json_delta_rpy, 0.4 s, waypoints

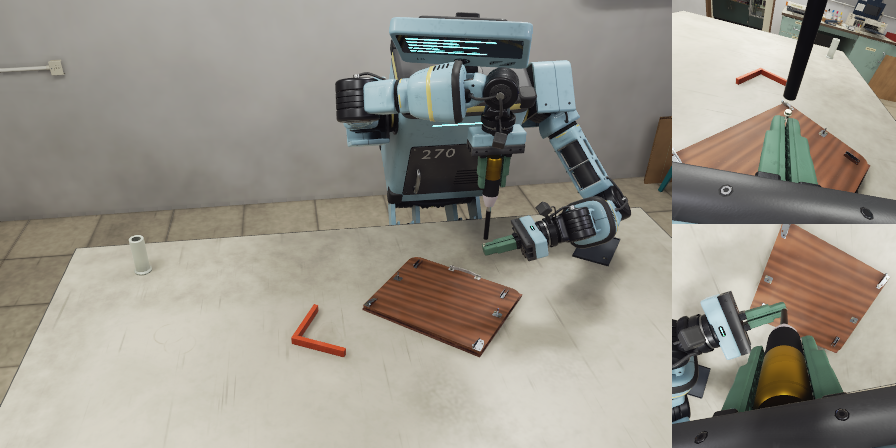R 492 -26 356, 0 1 -100, -2 -100 -1, 35. L 488 -15 177, 0 -97 -24, -100 0 0, 2. Base. Camera 1671 -446 995, -85 6 -52, 8 100 -3

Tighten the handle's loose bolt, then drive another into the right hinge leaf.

{"right": {"position": {"x": -0.2, "y": 0.0, "z": 1.1}, "grip": 0.23}, "left": {"position": {"x": 1.8, "y": 1.3, "z": 9.1}, "rotation": {"roll": 0.1, "pitch": 0.1, "yaw": 0.0}, "grip": 0.00}}
